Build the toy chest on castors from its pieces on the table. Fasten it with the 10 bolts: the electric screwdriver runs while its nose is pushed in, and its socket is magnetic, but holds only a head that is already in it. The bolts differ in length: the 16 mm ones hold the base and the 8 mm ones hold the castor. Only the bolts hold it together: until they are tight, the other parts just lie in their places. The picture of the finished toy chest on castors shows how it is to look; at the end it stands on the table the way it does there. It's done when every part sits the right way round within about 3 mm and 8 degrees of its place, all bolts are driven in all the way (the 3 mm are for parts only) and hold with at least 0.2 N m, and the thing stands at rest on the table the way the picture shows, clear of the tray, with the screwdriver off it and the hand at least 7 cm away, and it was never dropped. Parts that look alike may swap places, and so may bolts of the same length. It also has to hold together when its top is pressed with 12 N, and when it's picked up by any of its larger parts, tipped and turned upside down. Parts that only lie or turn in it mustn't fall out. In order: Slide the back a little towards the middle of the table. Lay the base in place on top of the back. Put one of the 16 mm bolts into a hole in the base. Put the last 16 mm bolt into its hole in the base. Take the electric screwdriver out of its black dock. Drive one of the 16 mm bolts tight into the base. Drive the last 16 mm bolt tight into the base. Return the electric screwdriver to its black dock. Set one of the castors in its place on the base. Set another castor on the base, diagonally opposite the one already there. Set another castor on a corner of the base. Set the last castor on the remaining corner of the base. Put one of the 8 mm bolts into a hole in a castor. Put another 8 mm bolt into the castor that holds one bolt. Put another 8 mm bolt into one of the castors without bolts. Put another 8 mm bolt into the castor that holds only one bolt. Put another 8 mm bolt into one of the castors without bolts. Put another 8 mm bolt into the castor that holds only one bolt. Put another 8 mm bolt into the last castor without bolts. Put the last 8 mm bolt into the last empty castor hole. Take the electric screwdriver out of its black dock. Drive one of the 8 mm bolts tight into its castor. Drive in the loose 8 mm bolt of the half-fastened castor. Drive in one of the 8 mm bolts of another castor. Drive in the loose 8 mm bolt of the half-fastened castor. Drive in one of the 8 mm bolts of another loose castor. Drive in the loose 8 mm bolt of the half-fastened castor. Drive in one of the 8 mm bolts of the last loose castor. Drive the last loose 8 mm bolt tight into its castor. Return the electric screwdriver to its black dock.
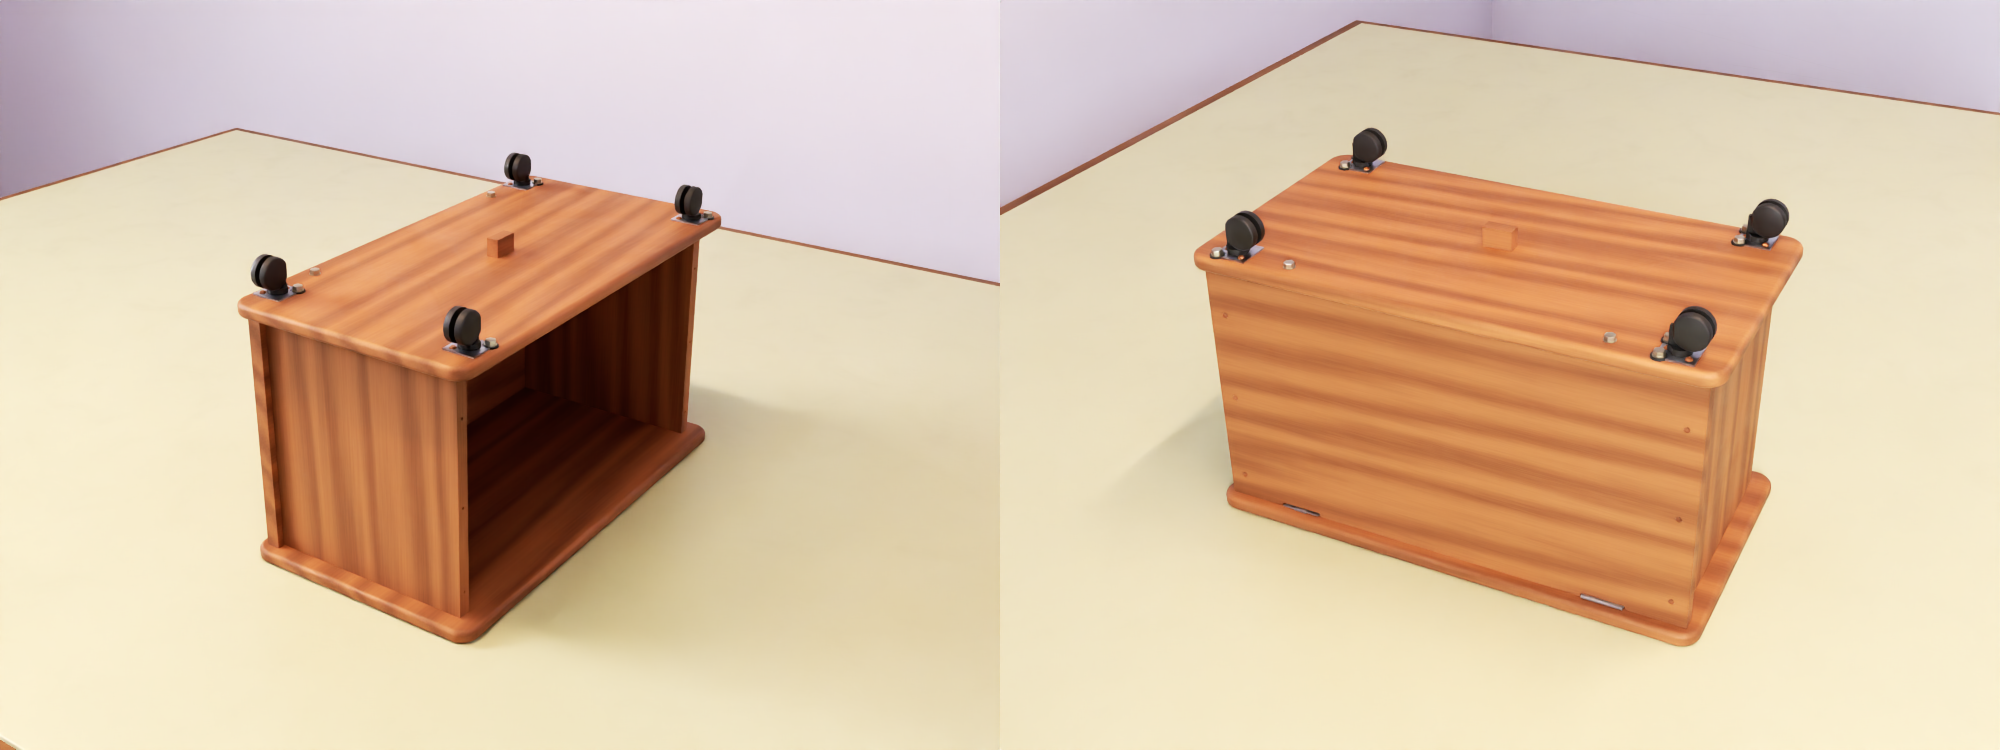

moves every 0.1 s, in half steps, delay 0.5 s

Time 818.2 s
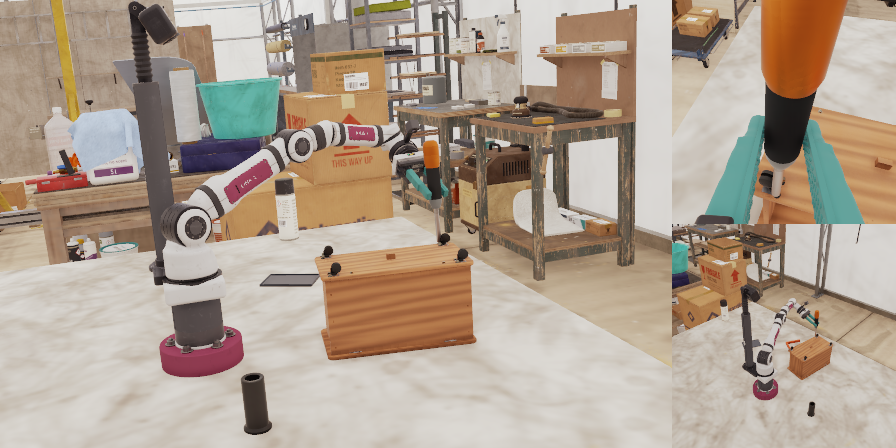C513 R549581649532543416406505466029

R497502499
hold
hold
hold
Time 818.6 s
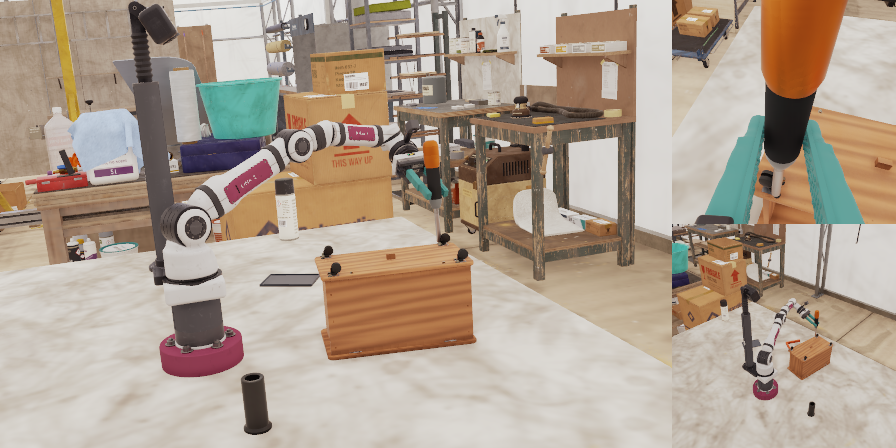C513 R549581649532543416406505466029

hold
hold
hold
hold
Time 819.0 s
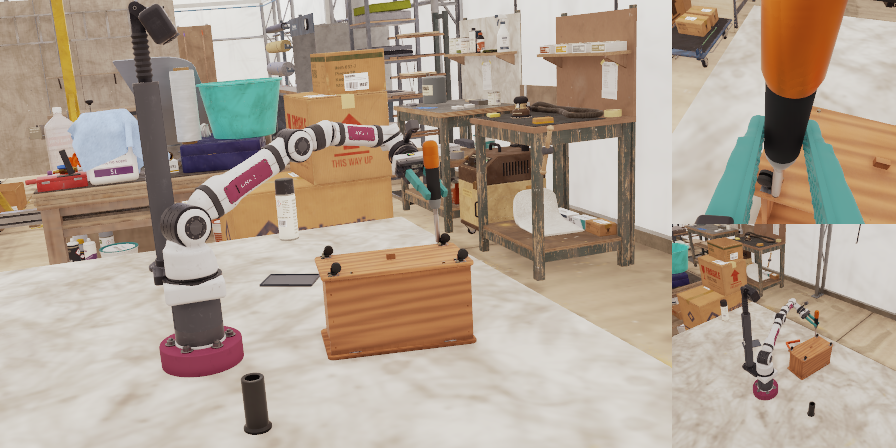C513 R549581649532543416406504467029

hold
hold
hold
R500504500
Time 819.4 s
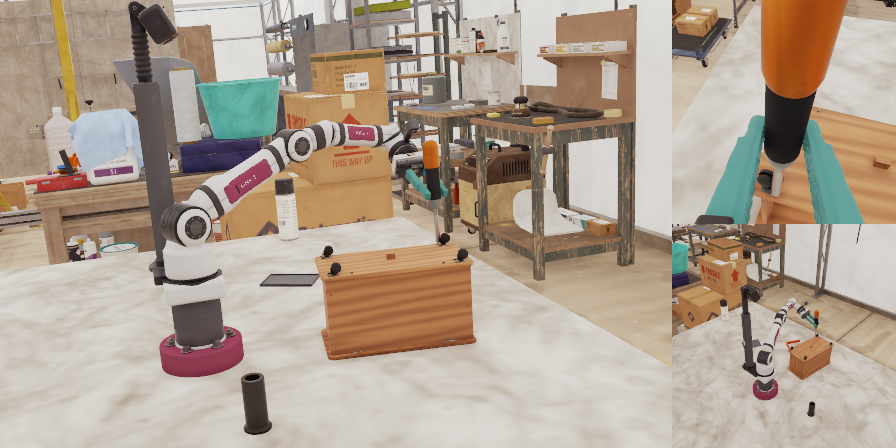C513 R549581649532543416406504467029

hold
R500504500
R500504500
R500506500
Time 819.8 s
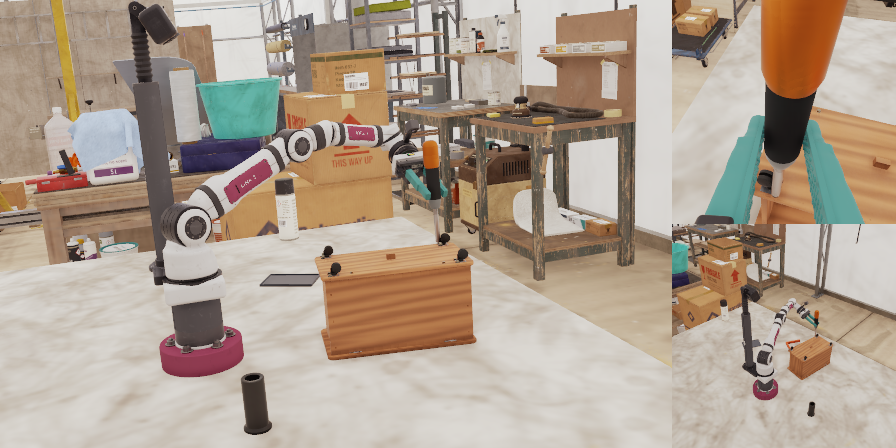C513 R549581649532543416406504467029

hold
hold
R500506500
hold
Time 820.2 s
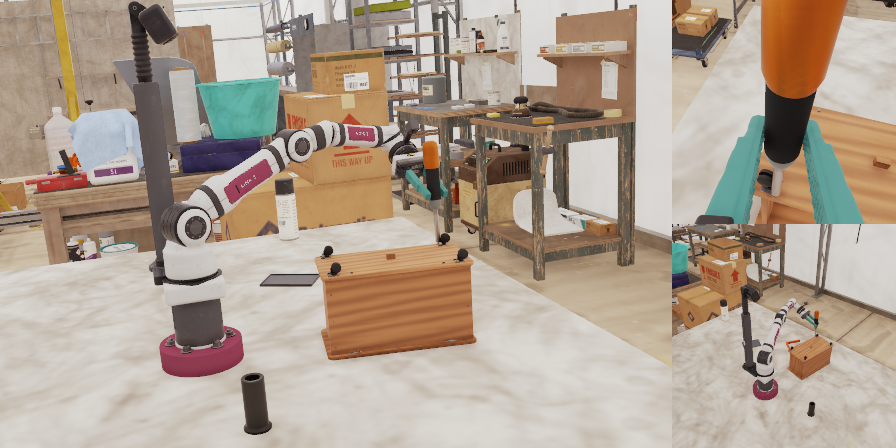C513 R549581649532543416406504467029

hold
hold
R500506500
hold
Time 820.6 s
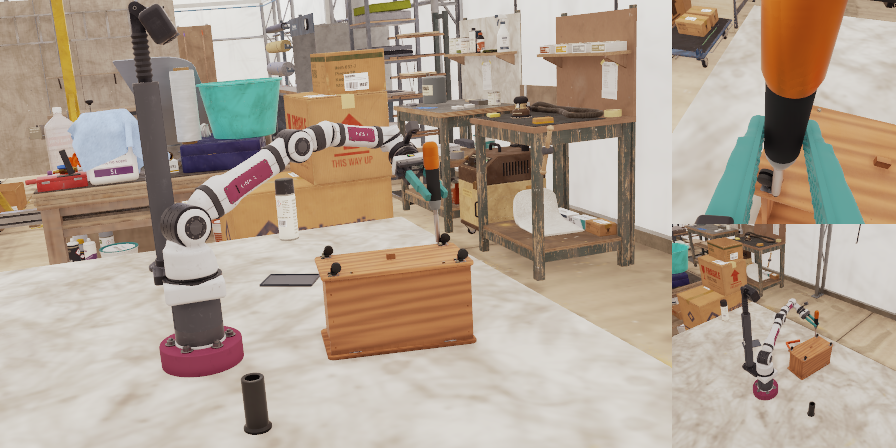C513 R549582649532543416406504467029

hold
hold
R498506501
hold
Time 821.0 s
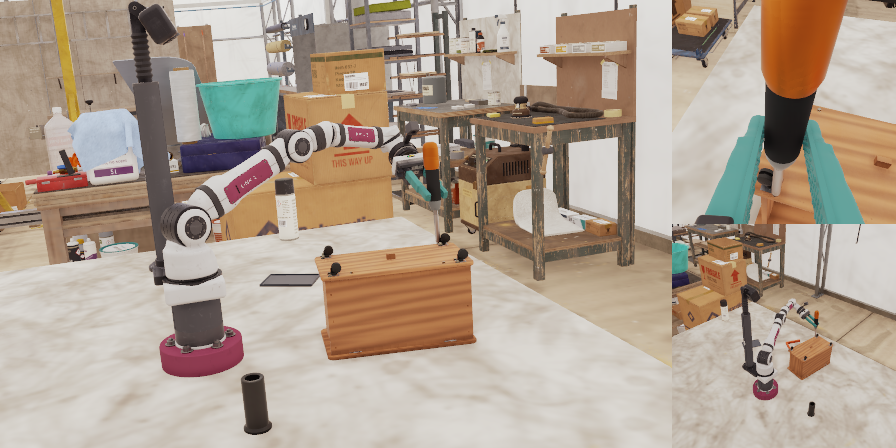C513 R549582649532543416406504466029

hold
R499506498
hold
R500506500
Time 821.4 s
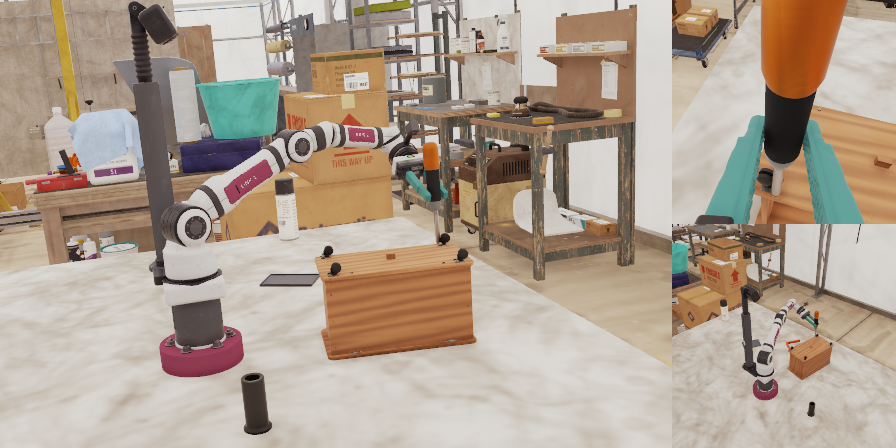C513 R549582649532543416406504466029

hold
hold
hold
R497506499
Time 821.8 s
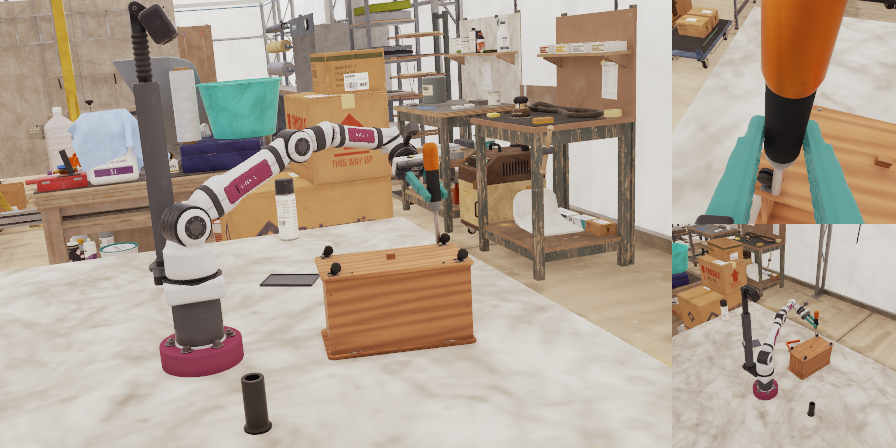C513 R549582649532543416406504466029

hold
R500506500
R500506500
hold
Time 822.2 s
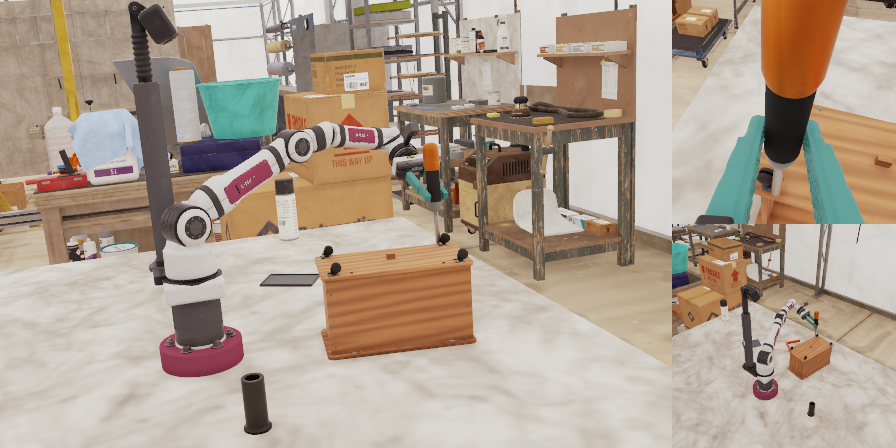C513 R549582649532543416406504466029

hold
R500506500
hold
hold
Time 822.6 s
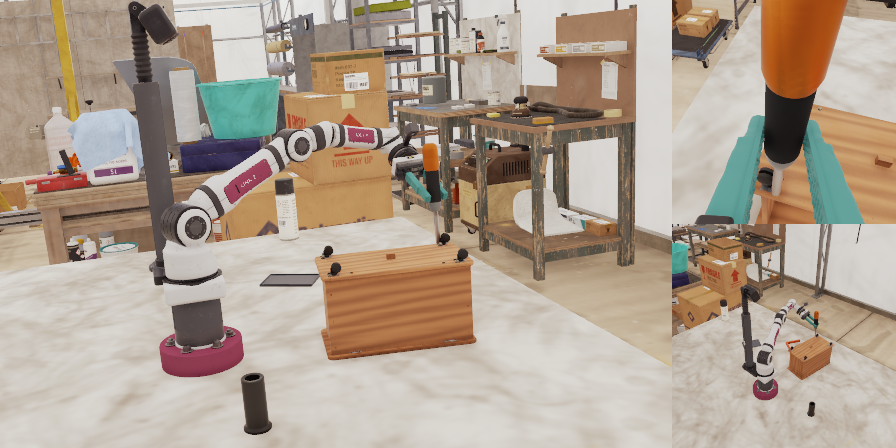C513 R549582649532543416406504466029

hold
hold
hold
hold
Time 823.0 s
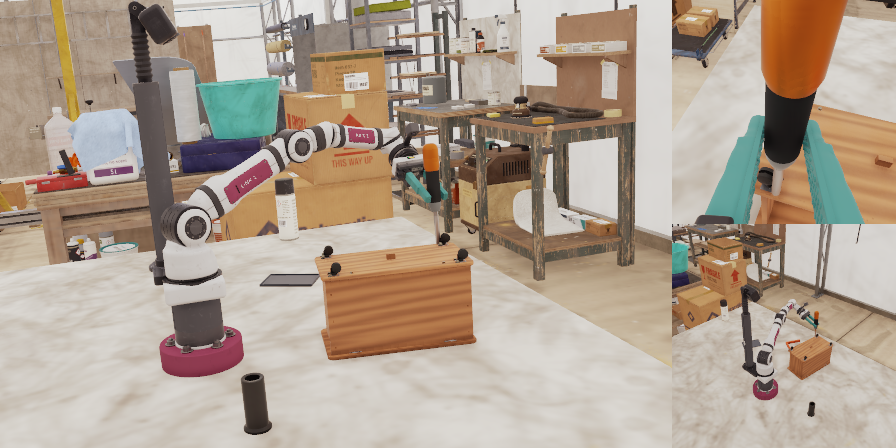C513 R549583649532543416406504466029

R497506499
hold
hold
hold
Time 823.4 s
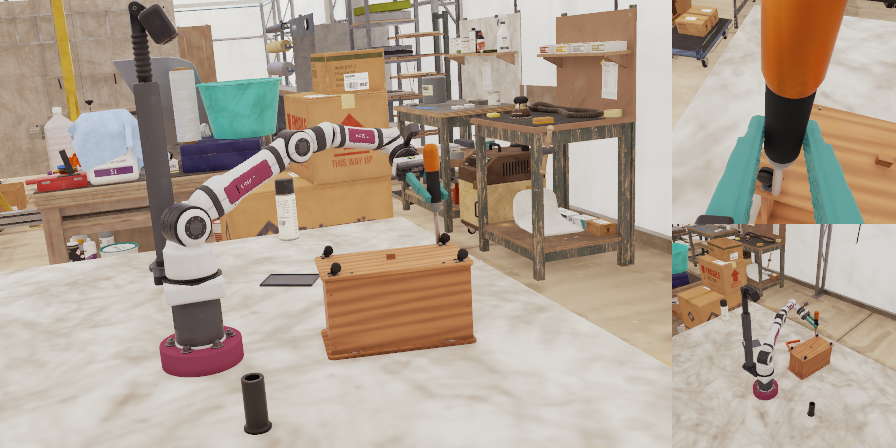C513 R549583649532543416406504466029

hold
hold
hold
hold
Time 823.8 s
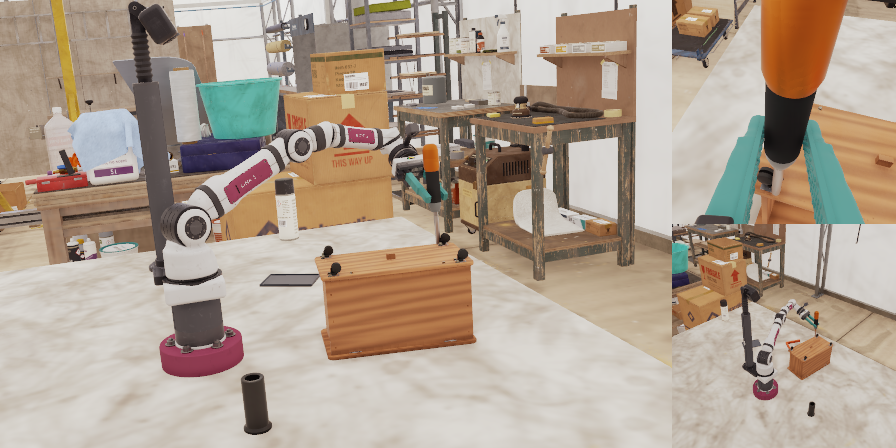C513 R549583649532543416406505466029

hold
hold
hold
hold
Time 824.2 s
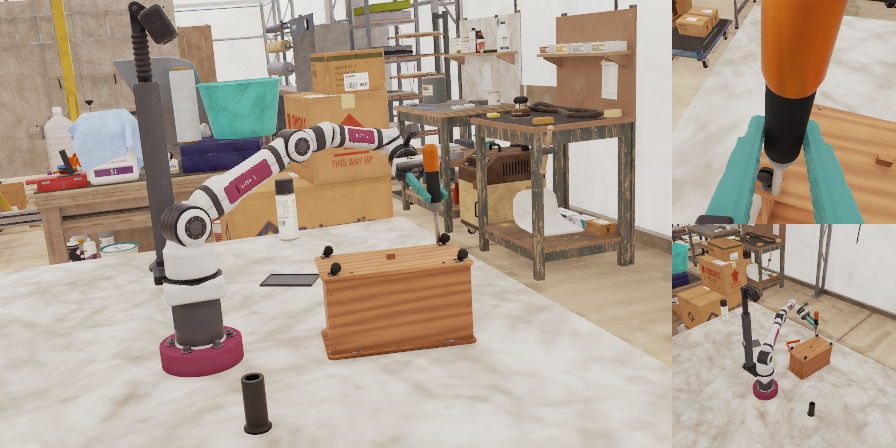C513 R549583649532543416406505466029

hold
hold
hold
hold
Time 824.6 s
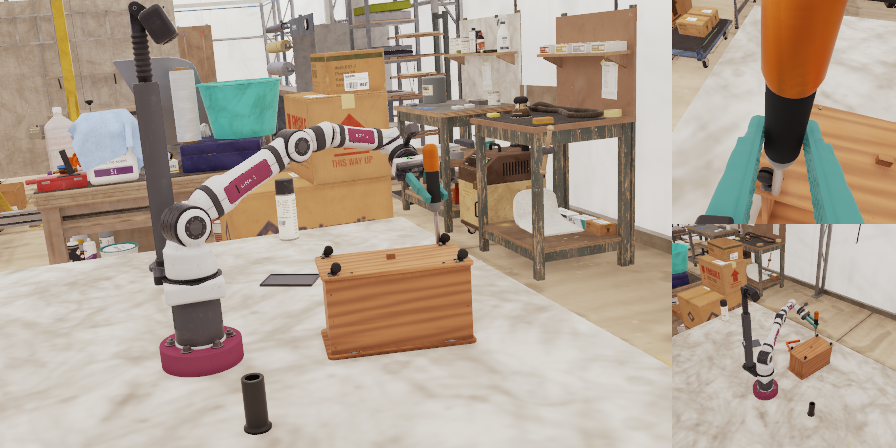C513 R549583649532543416406505466029

R500504500
R500502500
R500500500
R498498501
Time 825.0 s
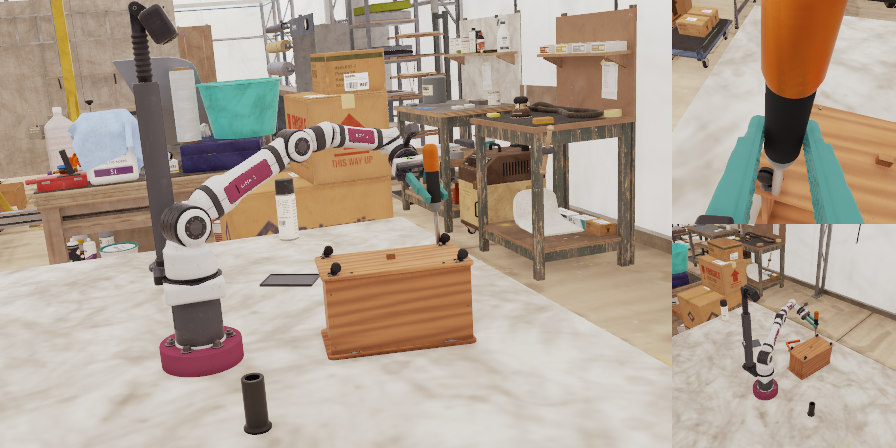C513 R549583649532543416406505466029

R498498501
R498496501
R498496501
R498492501
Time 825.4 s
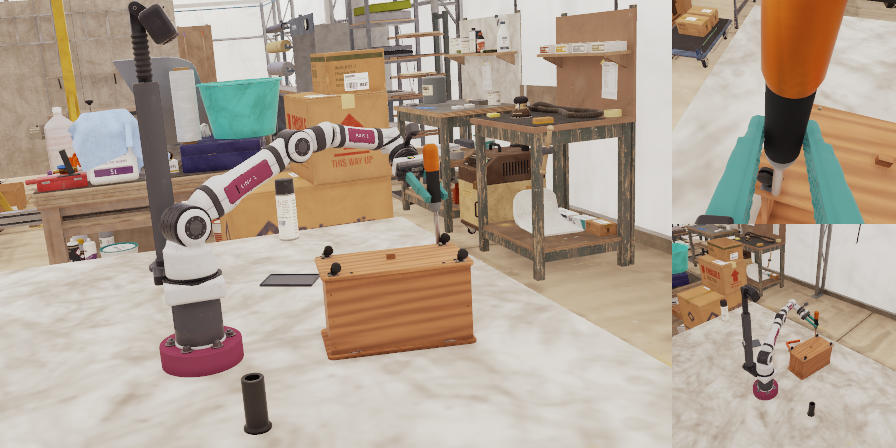C513 R549583649532543416406504466029

R498486501
R499478498
R502474496
R503472493
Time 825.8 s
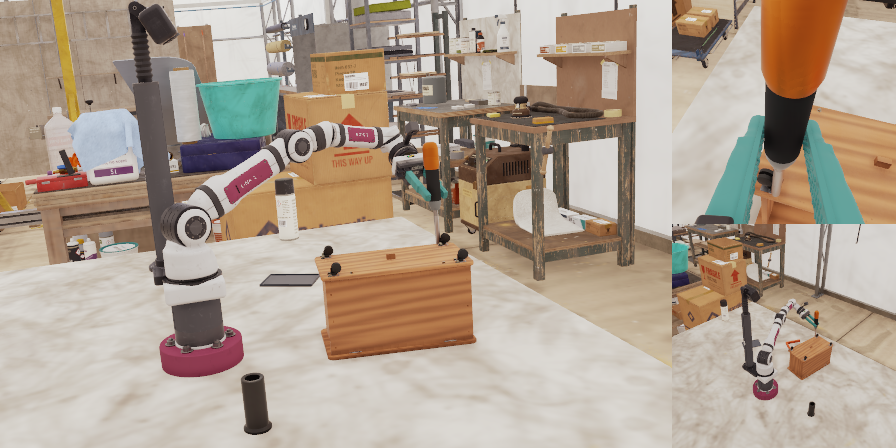C513 R549582649532543416406504466029

R504474485501500497500
R504478481
R504484478503500501500
R504488481503500501500
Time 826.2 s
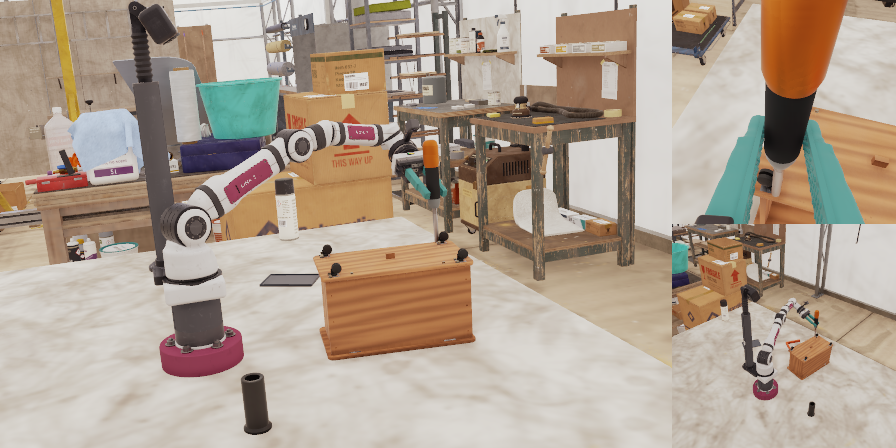C513 R548580649531544416406503467029

R501492487
R500494493
hold
hold
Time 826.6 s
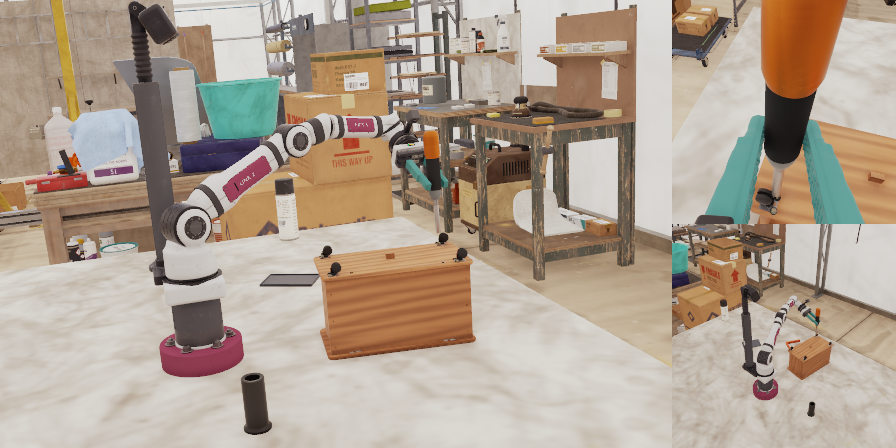C513 R549575646532545416406504467029

hold
hold
hold
hold
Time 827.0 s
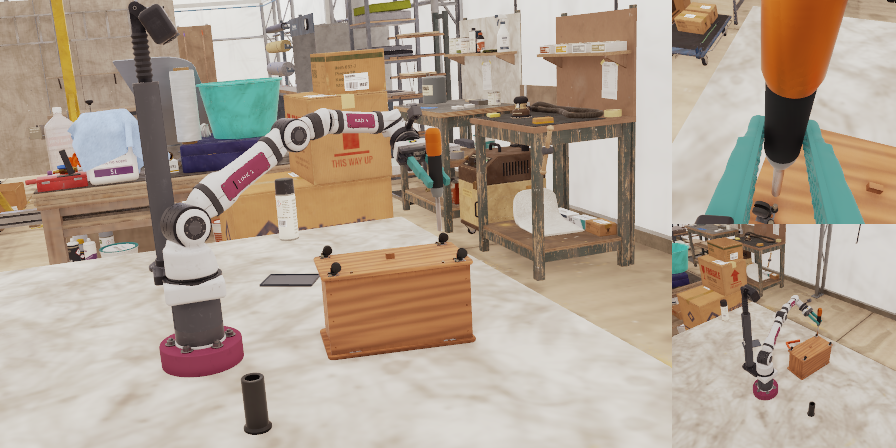C513 R549574643532546417406505467029

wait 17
R500500500
R498504501
R497508502
R494514502
R492520503
R493522504
R495518503503500501500
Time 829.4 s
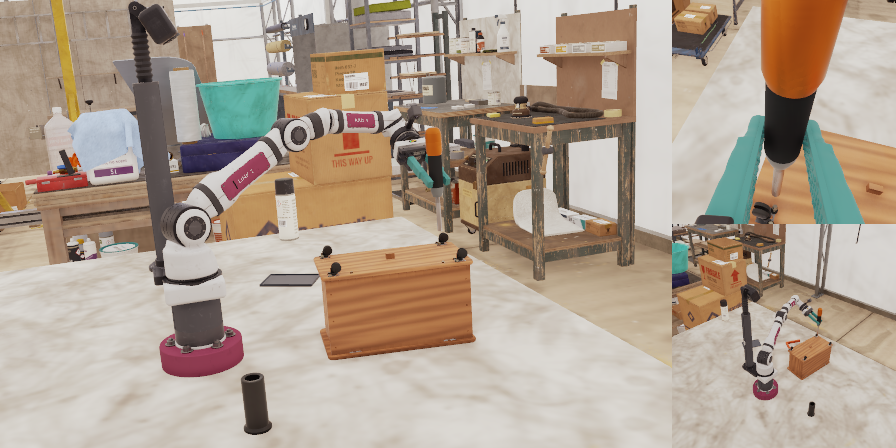C513 R549574643532546417406505467029

R498512501
R500506500
hold
hold
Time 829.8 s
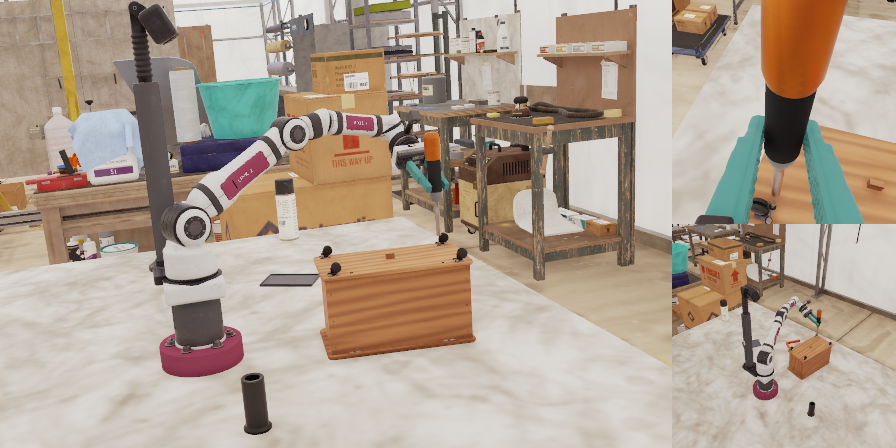C513 R548577643532546417406505467029

hold
hold
hold
hold
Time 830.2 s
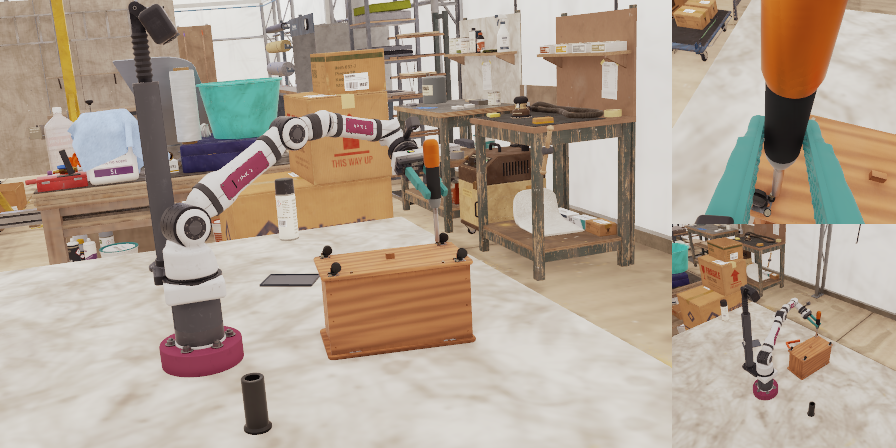C513 R548580644532547418406505467029

hold
R500500500
R502502499
R501502497
R499502498
hold
R500500500
R501500502
R499500503
R501500504
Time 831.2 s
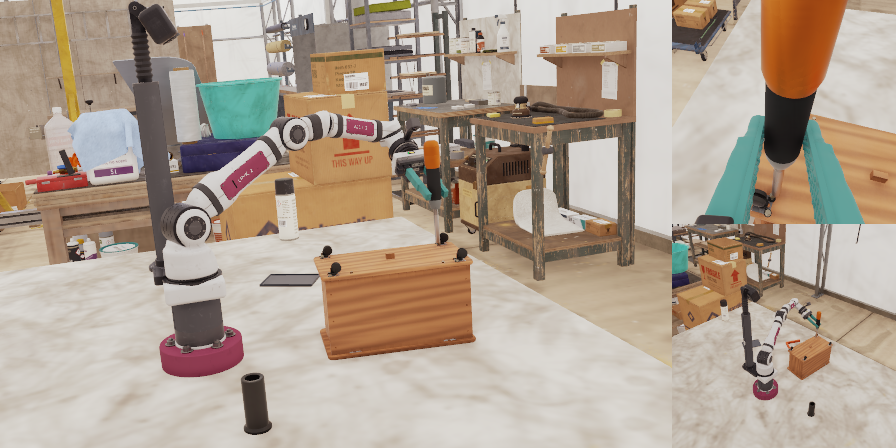C513 R548580644532547418406505467029

hold
R501500504
hold
R498502504500500500500
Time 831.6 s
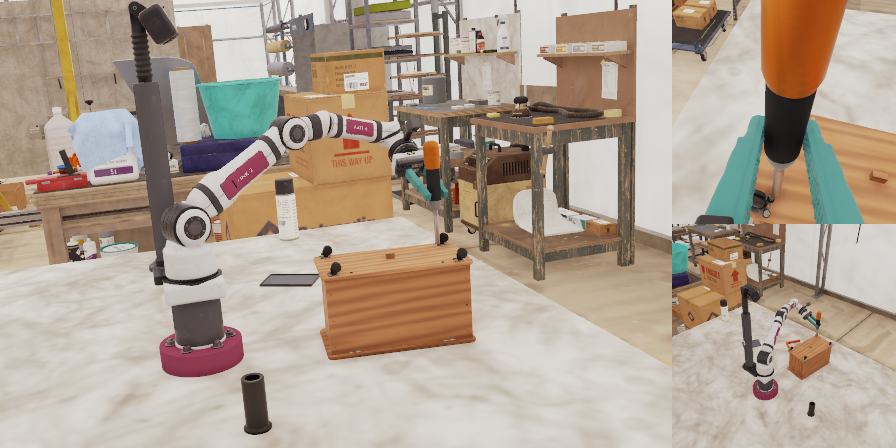C513 R548581643532547417406505467029

hold
R498500501
R500498500
R500496500
